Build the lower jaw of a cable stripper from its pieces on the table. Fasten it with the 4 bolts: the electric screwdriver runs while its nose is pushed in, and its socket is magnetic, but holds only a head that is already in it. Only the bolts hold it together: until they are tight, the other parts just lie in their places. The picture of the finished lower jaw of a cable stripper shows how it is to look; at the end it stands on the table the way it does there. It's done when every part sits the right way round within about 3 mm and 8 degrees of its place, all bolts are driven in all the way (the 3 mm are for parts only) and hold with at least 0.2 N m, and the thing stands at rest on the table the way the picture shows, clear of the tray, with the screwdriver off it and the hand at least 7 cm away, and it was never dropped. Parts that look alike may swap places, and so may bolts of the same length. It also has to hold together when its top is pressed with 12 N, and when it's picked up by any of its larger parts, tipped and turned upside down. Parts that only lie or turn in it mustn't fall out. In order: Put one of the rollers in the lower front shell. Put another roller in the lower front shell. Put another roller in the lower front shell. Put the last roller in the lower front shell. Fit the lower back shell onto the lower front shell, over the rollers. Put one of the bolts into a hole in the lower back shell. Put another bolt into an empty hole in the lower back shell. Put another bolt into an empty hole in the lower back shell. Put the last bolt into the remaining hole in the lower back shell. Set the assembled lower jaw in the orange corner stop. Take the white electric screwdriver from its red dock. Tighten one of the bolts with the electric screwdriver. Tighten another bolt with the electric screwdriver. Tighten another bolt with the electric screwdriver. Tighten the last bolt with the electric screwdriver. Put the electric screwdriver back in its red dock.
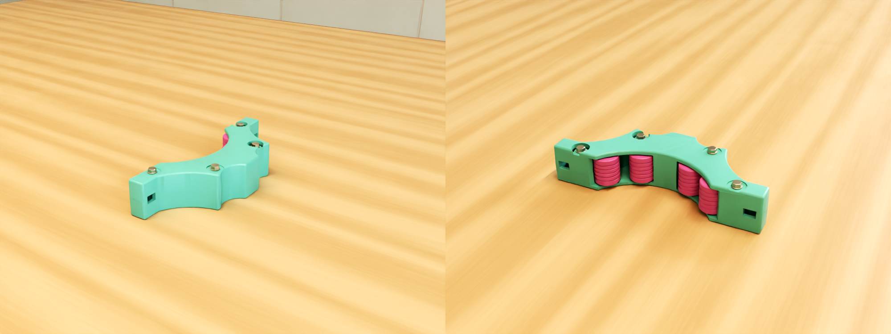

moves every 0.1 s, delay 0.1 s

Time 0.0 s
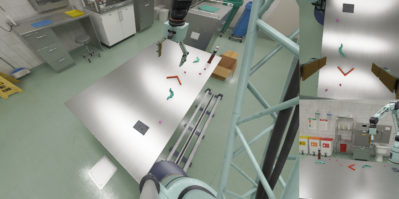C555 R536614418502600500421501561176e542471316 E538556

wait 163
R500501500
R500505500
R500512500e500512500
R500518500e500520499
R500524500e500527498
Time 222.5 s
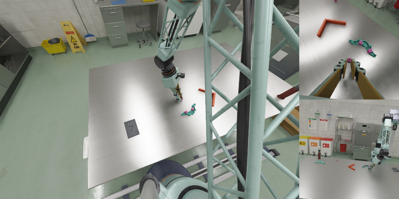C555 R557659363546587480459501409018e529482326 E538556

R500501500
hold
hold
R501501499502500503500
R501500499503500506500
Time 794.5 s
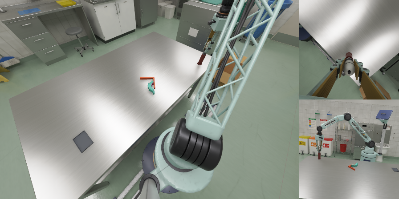C555 R631623479501600499507501600035e587487382 E470556

R500459500
R500454501
R500451500
R497452498
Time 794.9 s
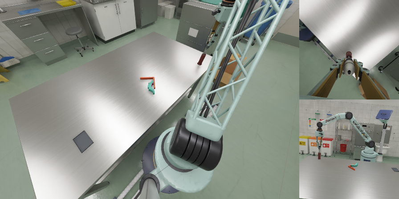C555 R631607479501600499507500600035e585482377 E470556

R484459491
R471471483500499500500
R461483477
R457492475499499500500
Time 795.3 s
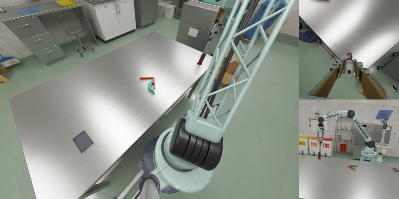C556 R624590475501600500506500600035e579473370 E470556

R455498475498498501500
R456500474
R456502474
R456503474499499502500
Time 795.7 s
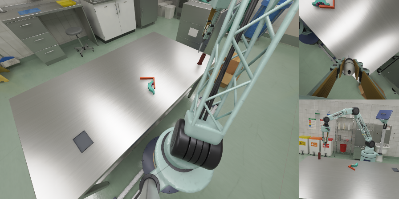C555 R605589464502600500504500600035e567462359 E470556

R456504474499498501500
R455505474
R455506474
R456506474499499502500
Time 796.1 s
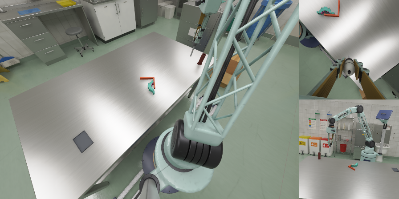C555 R586591453502600501502499600035e557455349 E470556

R456505474499498502500
R456505475
R456505474498499502500
R456504474498499502500
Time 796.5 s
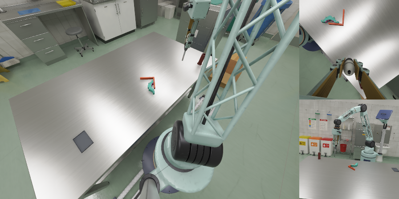C555 R567594442502600501501499600035e549449340 E470556

R455504474499498502500
R455505474
R456506474499499501500
R456506475
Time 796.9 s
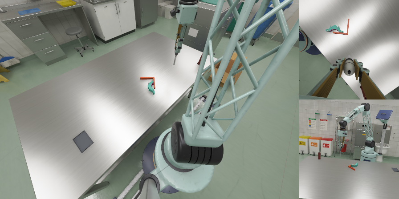C555 R547597430502600501499499600035e540445332 E470556

R456505475499499502500
R456505475499498502500
R455506474
R455508475498499502500
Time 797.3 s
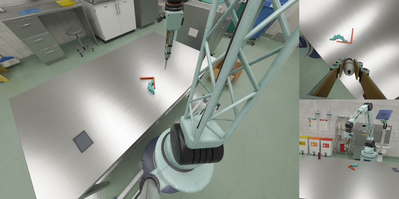C555 R528600419503600501497499600035e533443325 E470556

R456510475
R458513475499499503500
R462515477499498503500
R468517482
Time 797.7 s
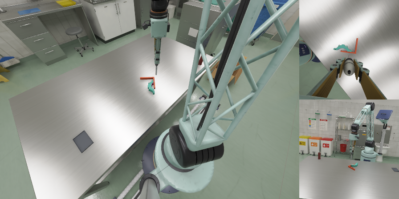C555 R511604409503600500496500600035e526442321 E470556

R476519488499499502500
R484520492
R492517496
R498513499
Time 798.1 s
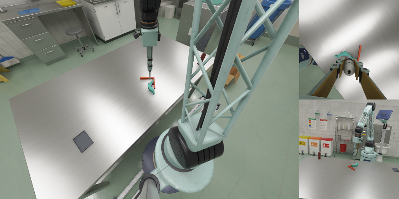C555 R498613402502600500493500600035e521443323 E470556

R501506500
hold
hold
hold
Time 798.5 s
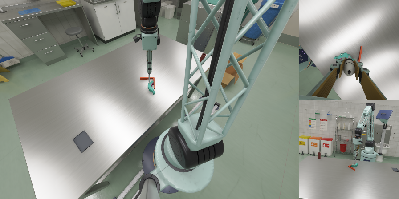C555 R498617401500600500494500600035e521444326 E470556

hold
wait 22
R500501500
R500503500
R501503500
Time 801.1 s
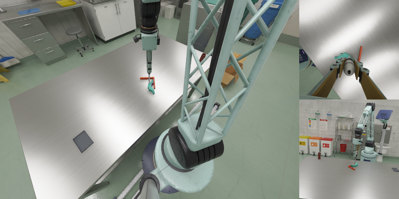C555 R498617402500600500494500600035e520444326 E470556

R501502499
R500502499
R500502500
R500501500
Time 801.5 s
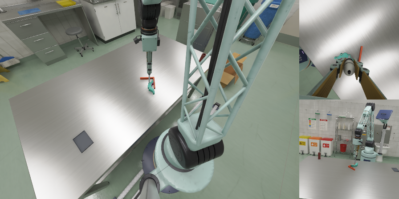C555 R498619401500600500494500600035e520444327 E470556

R500501500
R500501500
R500501500
hold
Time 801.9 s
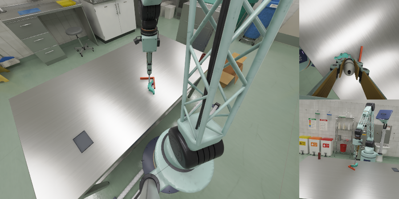C555 R498619401500600499493501600035e520445328 E470556

hold
hold
hold
hold
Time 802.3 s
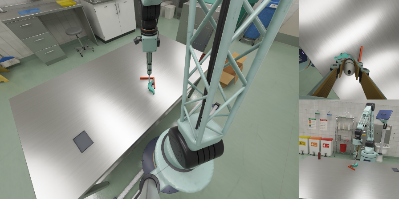C555 R498619401500600499494501600035e520445328 E470556

R500501500
hold
R500502500
hold
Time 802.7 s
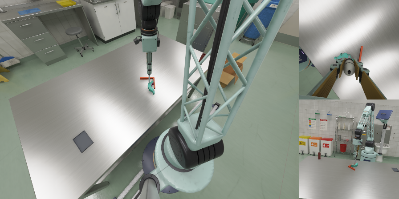C555 R498620401500600500494501600035e520445328 E470556

hold
hold
hold
hold
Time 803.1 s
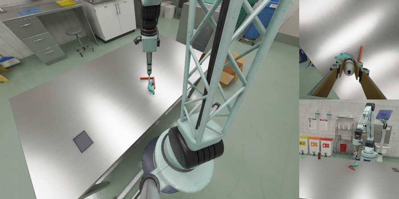C555 R498620401500600500494501600035e520445328 E470556

R500502500
R500503500
hold
R500503500
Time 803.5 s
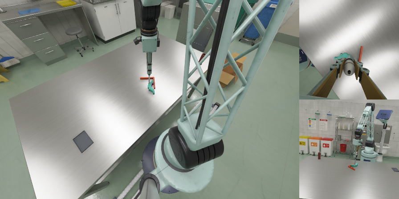C555 R498620401500600500494501600035e520445328 E470556

hold
R500503501
R500503500
hold
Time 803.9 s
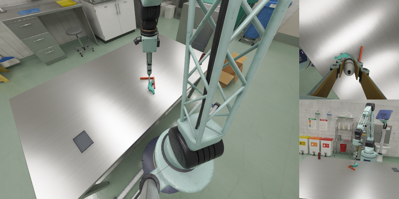C555 R498620402500600499493501600035e520445329 E470556

R500503500
hold
hold
R500503500
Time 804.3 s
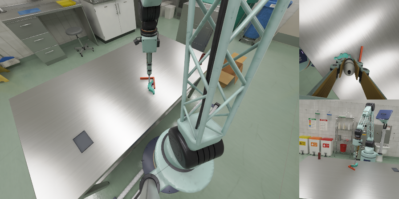C555 R498620402501600499493501600035e520445329 E470556

R500504500
hold
hold
hold
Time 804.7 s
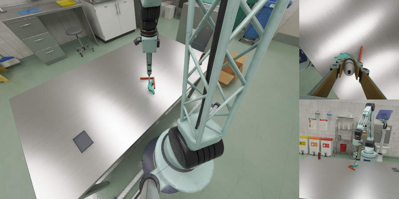C555 R498621402501600499493501600035e520445329 E470556

hold
R500503500
R500505500
R500506500
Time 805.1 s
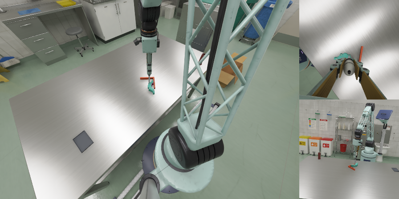C555 R498621402501600499493501600035e520445329 E470556

R500507500
hold
R500508500
hold
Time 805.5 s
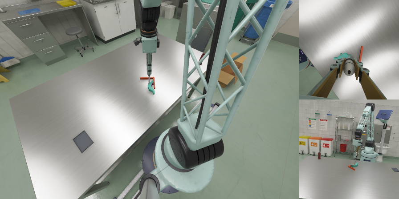C555 R498621402501600499494501600035e519445330 E470556

hold
R501508500
hold
R500508500
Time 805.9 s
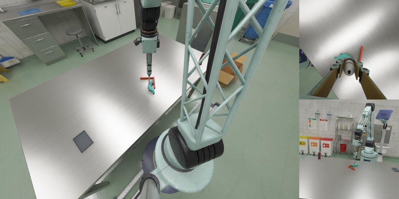C555 R498621402500600499493501600035e519446330 E470556

R500508500
hold
hold
R500509500
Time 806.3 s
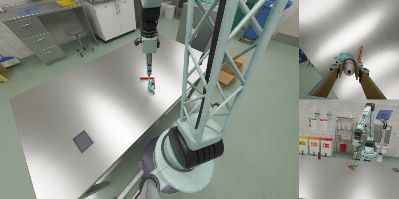C555 R498622402500600499493501600035e519446330 E470556

hold
hold
hold
hold
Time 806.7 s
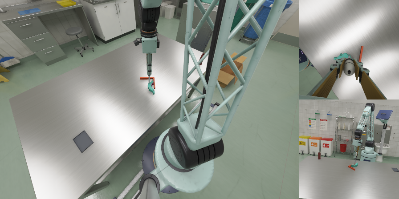C555 R498622402501600499493501600035e519446330 E470556

hold
hold
hold
hold
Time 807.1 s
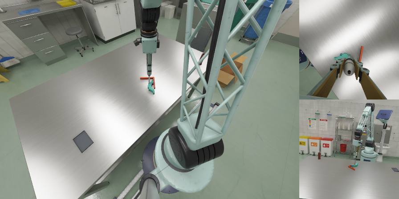C555 R498622402501600499493501600035e519446331 E470556

R500509500
hold
hold
hold
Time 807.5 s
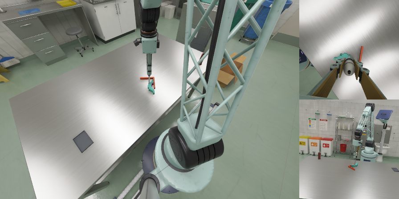C555 R498622402501600499494501600035e519446331 E470556

hold
hold
hold
R502508498
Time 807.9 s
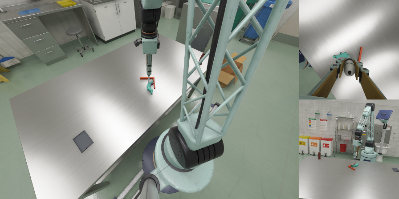C555 R497622402499600501493499600034e519445330 E470556

hold
R502509498
hold
hold
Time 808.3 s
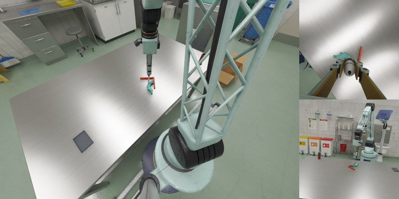C555 R497622402499600501493499600034e520445330 E470556

hold
R502510498
hold
hold
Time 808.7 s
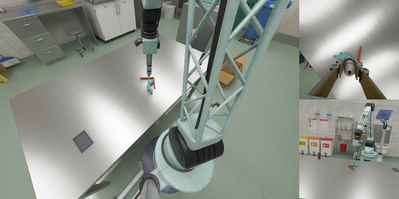C555 R497622402499600501493499600034e520445330 E470556

hold
hold
hold
hold
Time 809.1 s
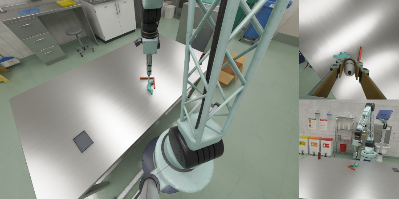C555 R497622402499600501493499600034e520445330 E470556

hold
hold
hold
hold
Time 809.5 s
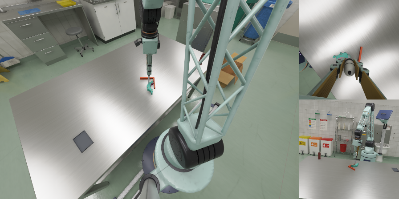C555 R497622402499600501493499600034e520445330 E470556

hold
hold
hold
hold
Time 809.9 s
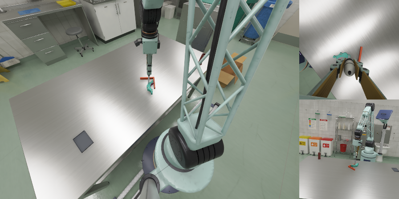C555 R497622402499600501493499600034e520445330 E470556

hold
hold
hold
hold
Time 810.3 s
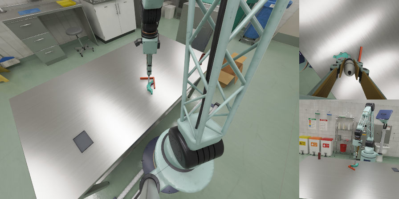C555 R497622402499600501494499600034e520445330 E470556

hold
hold
hold
R502507498
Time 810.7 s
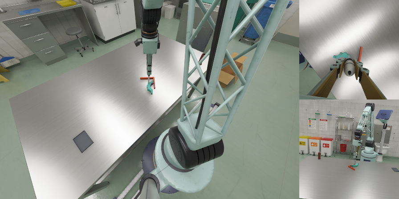C555 R497622402499600501494499600034e520445330 E470556

R501501498
R503497498499500499500
R507498496500500503500
R513501495501500507500
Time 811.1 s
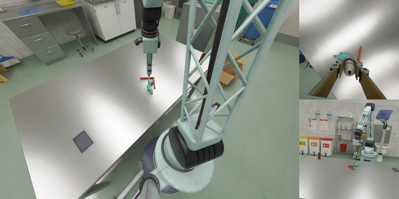C555 R498621402498600502493498600034e521445328 E470556

R516501494502500510500
R517502494503500510500
R518503493503500509500
R516505494502500508500
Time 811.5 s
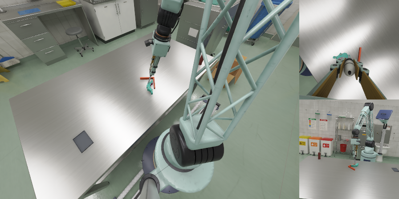C555 R504622400479598508494491599034e529443325 E470556

R515506494500500507500
R515507494500499506500
R513508493500498504500
R511508493500499503500
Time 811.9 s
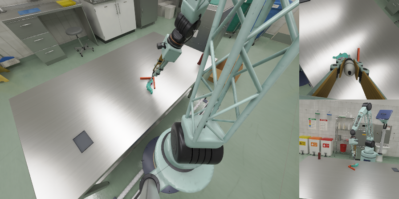C555 R511623398462592514498484599034e539443326 E470556

R506505495499497499500
R502502496
R499499497
R499496499
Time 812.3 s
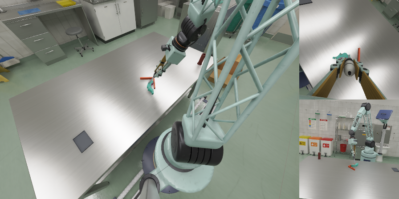C555 R513624396460591513497485599034e543444327 E470556

hold
hold
hold
R501499500500500501500
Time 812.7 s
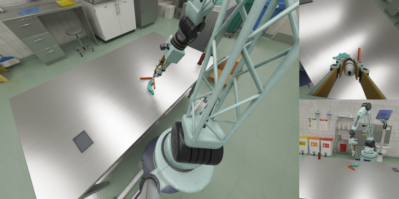C555 R513623396462591513496484599034e541443326 E470556

hold
hold
hold
hold
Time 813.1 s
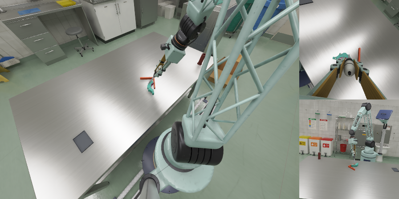C555 R513623396461591513496484599034e542443326 E470556

hold
hold
hold
hold
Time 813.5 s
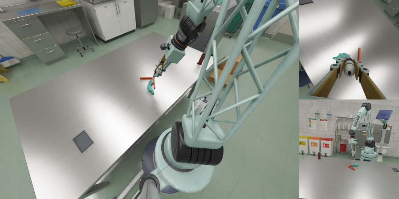C555 R513623396461591513496484599034e542443326 E470556

hold
hold
hold
hold
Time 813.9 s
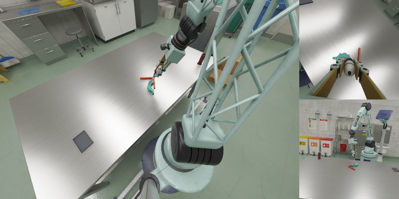C555 R513623396461591513496484599034e542443326 E470556

hold
hold
hold
hold
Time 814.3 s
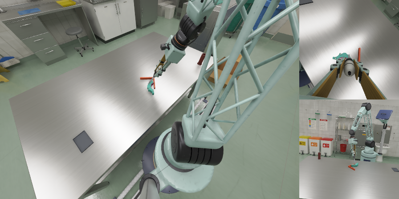C555 R513623396461591513496484599034e542443326 E470556

hold
hold
hold
hold
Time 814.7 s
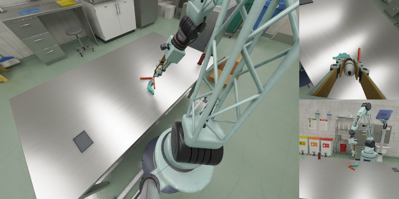C555 R513623396461591513496484599034e542443326 E470556

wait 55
R500497500
R500494500499499499500
R500491499499498497500
R499490499499497495500
R496488497499495494500
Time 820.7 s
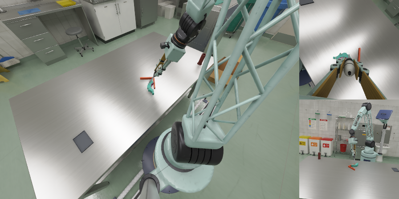C556 R513621396462592512495485599034e541442324 E470556

R492487496498493492500
R488487493498491490500
R483489490498490489500
R480490489499489489500
